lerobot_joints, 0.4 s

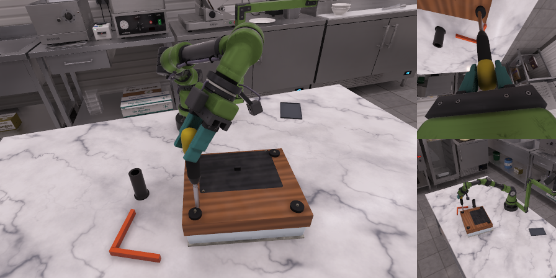R joints 24 59 86 50 136 -145 -31, 556 -96 299, 15 -58 -80, 97 25 0, 39. Camera 941 -127 592, -80 16 -58, 23 97 -5
{"j1.pos": 24.4, "j2.pos": 59.0, "j3.pos": 85.6, "j4.pos": 49.7, "j5.pos": 136.1, "j6.pos": -145.1, "j7.pos": -31.4, "grip.pos": 41}

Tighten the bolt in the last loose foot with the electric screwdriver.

{"j1.pos": 25.0, "j2.pos": 59.2, "j3.pos": 85.1, "j4.pos": 51.6, "j5.pos": 136.3, "j6.pos": -144.1, "j7.pos": -30.5, "grip.pos": 31}
